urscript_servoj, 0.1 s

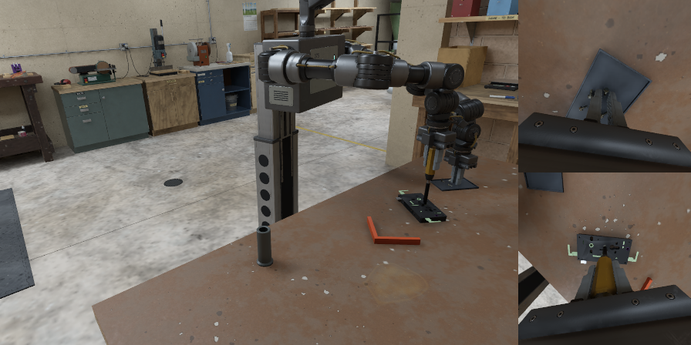R joints 90 7 -98 65 -83 4 86, 603 -102 173, 0 0 -100, 88 -47 0, 28. L joints 76 4 -111 36 -66 9 6, 641 182 15, 0 1 -100, 87 -49 -1, 12. Torso joints 763. Base. Camera 856 -1283 624, -60 70 -39, 77 63 -5
servoj([1.5789, 0.1286, -1.7186, 1.1408, -1.4403, 0.0702, 1.5064]) # right
rq_move(190) # right
servoj([1.3342, 0.0711, -1.9360, 0.6219, -1.1573, 0.1571, 0.1134]) # left
rq_move(228) # left
set_torso([0.763])
set_base([0.000, 0.000, 0.0000])

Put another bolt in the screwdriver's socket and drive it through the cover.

servoj([1.5803, 0.1278, -1.7181, 1.1407, -1.4417, 0.0710, 1.5069]) # right
rq_move(255) # right
servoj([1.3322, 0.0695, -1.9379, 0.6179, -1.1552, 0.1581, 0.1121]) # left
rq_move(249) # left
set_base([0.000, 0.000, 0.0002])
